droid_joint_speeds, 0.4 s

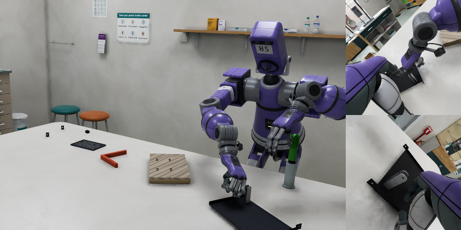R joints 111 3 -79 45 70 -47 -21, 715 58 787, 25 -15 -96, 52 85 0, 11, tips 17 29 107, 17 66 108, 6 43 74, -10 40 66. L joints 114 54 -62 109 74 -77 27, 563 172 952, 0 0 -100, -90 43 0, 96, tips 15 12 123, 21 -106 124, 4 -106 125, -13 -107 122. Torso joints 304. Base. Camera 1768 434 1324, -84 -49 -23, -51 86 4

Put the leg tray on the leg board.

[-0.01, -0.01, 0.00, -0.02, 0.00, 0.01, -0.01, 0.88, 0.000, 0.000, 0.000, 0.000, 0.000, 0.000, 0.000, 0.000, 0.000, 0.000, 0.000, 0.000, 0.00, 0.00, 0.00, 0.00, 0.00, 0.00, 0.00, 0.00, 0.000, 0.000, 0.000, 0.000, 0.000, 0.000, 0.000, 0.000, 0.000, 0.000, 0.000, 0.000, 0.000, 0.000, 0.000, 0.000]
